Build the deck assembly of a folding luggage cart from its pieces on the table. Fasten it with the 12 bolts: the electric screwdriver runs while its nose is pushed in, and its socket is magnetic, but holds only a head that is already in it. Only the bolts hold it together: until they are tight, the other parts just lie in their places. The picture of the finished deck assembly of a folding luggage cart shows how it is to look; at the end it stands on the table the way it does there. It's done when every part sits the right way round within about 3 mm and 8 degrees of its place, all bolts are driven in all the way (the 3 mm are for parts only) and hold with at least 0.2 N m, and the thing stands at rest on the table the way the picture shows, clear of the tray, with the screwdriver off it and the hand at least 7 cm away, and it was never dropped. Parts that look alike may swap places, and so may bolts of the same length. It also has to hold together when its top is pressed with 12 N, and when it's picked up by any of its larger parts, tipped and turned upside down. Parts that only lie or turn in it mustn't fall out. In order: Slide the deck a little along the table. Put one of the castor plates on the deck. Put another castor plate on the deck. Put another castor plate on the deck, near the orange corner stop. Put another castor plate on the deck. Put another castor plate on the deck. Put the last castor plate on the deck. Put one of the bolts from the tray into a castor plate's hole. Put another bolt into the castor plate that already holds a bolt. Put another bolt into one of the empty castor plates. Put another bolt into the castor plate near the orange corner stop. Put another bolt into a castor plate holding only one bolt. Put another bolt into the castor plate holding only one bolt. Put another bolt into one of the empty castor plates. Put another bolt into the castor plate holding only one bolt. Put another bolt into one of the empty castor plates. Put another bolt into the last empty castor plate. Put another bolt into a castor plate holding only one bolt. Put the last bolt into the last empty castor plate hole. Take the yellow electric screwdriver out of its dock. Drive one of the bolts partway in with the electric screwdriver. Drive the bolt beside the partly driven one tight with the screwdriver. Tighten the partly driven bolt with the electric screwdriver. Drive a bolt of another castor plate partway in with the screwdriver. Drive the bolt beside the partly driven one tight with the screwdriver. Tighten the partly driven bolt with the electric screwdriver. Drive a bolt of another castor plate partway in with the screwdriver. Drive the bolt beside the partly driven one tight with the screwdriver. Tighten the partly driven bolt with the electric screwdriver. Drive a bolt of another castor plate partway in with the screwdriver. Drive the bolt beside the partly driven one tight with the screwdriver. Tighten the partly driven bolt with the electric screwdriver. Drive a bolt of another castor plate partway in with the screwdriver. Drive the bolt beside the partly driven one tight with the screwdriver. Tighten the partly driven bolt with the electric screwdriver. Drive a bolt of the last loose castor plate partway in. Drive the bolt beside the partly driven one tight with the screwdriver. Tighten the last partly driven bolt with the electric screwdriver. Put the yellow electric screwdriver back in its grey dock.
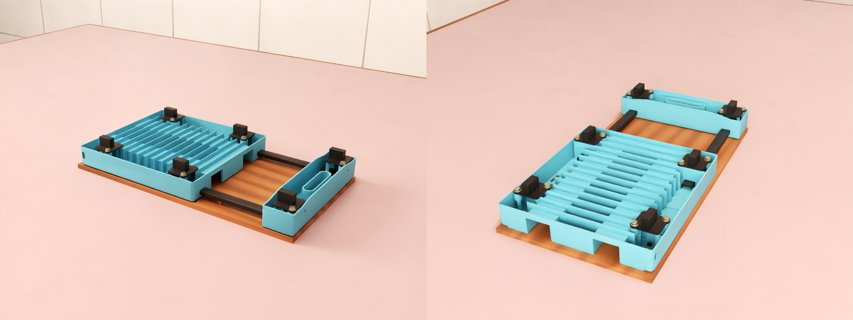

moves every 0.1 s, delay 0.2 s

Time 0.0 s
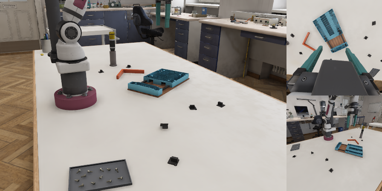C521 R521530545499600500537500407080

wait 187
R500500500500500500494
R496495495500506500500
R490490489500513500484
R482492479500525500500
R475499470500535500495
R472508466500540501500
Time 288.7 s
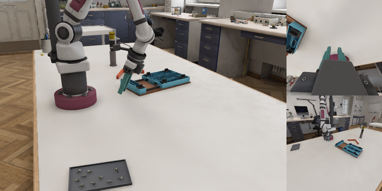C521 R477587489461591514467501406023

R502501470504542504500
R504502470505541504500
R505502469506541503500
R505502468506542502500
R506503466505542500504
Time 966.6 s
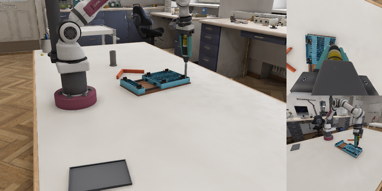C521 R551565550513599508557499418034

R489504494506500492500
R492504495504499495500
R496504498
R498503499
R498501499
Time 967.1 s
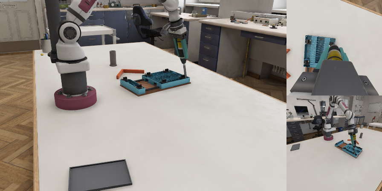C521 R548566547528594518557498418034

R498500499
hold
R498502499
hold
hold
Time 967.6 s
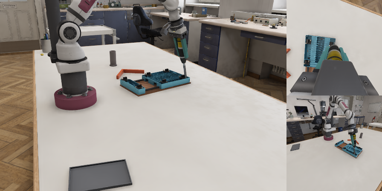C521 R548566547528595517557498418034

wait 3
R500501500497501504500
R502501502496500505500
R505501503496500507500
R506501504496500508500
R507501505495500508500
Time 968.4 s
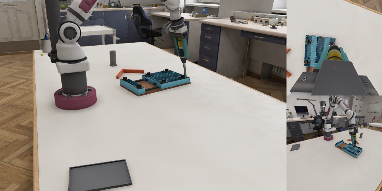C521 R548565548525596515557498418034

R507501505495500507500
R508501505496500507500
R507501504497500506500
hold
hold
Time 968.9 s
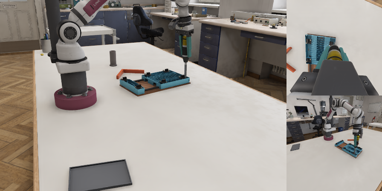C521 R552565550511599506557499418034

R500503501
hold
R501504501500500500500
R501504501
hold
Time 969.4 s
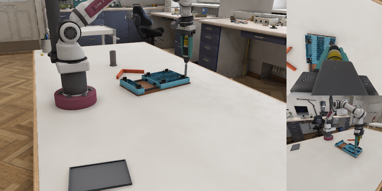C521 R552566550509600505557499418034

hold
hold
hold
hold
hold
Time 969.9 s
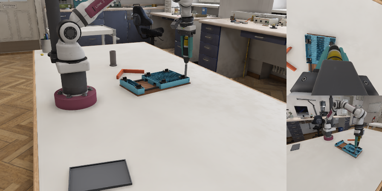C521 R552566550508600504557499418034

R501503501
hold
hold
R500503501
hold
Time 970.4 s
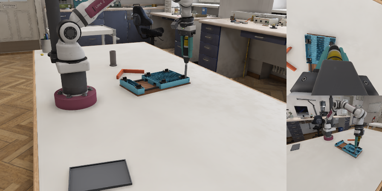C521 R553566550508600504557499418034

hold
hold
hold
hold
hold
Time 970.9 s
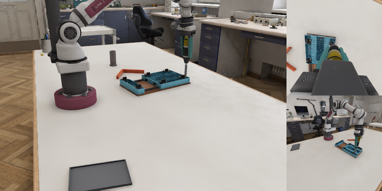C521 R552566550508600504557499418034

hold
hold
R501504500
R501505500
R501505501
